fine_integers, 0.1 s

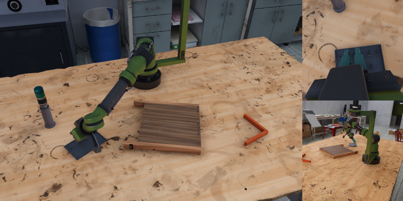R 351 -388 44, -54 -31 -78, -51 86 0, 15. Camera 1163 -335 857, -74 23 -64, 30 95 0
35062,-38770,4351,6511,-23999,2247,1512

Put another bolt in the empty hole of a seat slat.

35303,-38614,3661,6511,-23169,2565,2212
